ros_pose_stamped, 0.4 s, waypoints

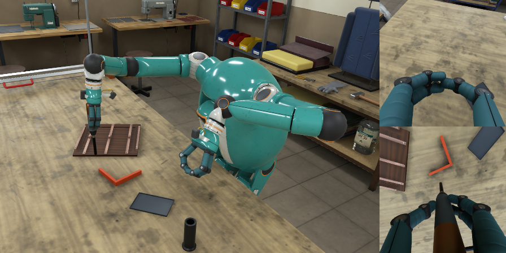R 610 -128 267, 12 3 -99, 15 99 5, 20, tips 0 -19 144, 12 17 146, -12 18 146. L 476 340 280, 63 13 -77, 21 -98 0, 0, tips 0 5 129, 12 -3 130, -12 -4 130. Base. Camera 951 1044 890, -49 -73 -47, -84 54 5
right_pose: {position: {x: 0.6103, y: -0.1281, z: 0.2668}, orientation: {x: 0.077, y: 0.995, z: 0.019, w: 0.059}}
right_gripper: {position: 0.0196}
right_thumb: {thumb_x: 0.0000, thumb_y: -0.0193, thumb_z: 0.1441}
right_index: {index_x: 0.0115, index_y: 0.0167, index_z: 0.1459}
right_middle: {middle_x: -0.0115, middle_y: 0.0181, middle_z: 0.1456}
left_pose: {position: {x: 0.4760, y: 0.3396, z: 0.2801}, orientation: {x: -0.935, y: -0.098, z: -0.339, w: 0.035}}
left_gripper: {position: 0.0000}
left_thumb: {thumb_x: 0.0000, thumb_y: 0.0051, thumb_z: 0.1289}
left_index: {index_x: 0.0115, index_y: -0.0028, index_z: 0.1302}
left_middle: {middle_x: -0.0115, middle_y: -0.0040, middle_z: 0.1304}
base: {forward: 0.0000, left: 0.0000, turn_left: 0.000}

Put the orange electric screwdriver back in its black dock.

right_pose: {position: {x: 0.5772, y: -0.0877, z: 0.2791}, orientation: {x: 0.052, y: 0.996, z: 0.026, w: 0.067}}
right_gripper: {position: 0.0049}
right_thumb: {thumb_x: 0.0000, thumb_y: 0.0099, thumb_z: 0.1284}
right_index: {index_x: 0.0115, index_y: -0.0077, index_z: 0.1349}
right_middle: {middle_x: -0.0115, middle_y: -0.0052, middle_z: 0.1354}
left_pose: {position: {x: 0.4756, y: 0.3397, z: 0.2801}, orientation: {x: -0.935, y: -0.098, z: -0.339, w: 0.035}}
left_thumb: {thumb_x: 0.0000, thumb_y: 0.0041, thumb_z: 0.1285}
left_index: {index_x: 0.0115, index_y: -0.0024, index_z: 0.1301}
left_middle: {middle_x: -0.0115, middle_y: -0.0027, middle_z: 0.1299}
base: {forward: 0.0000, left: -0.0001, turn_left: 0.000}
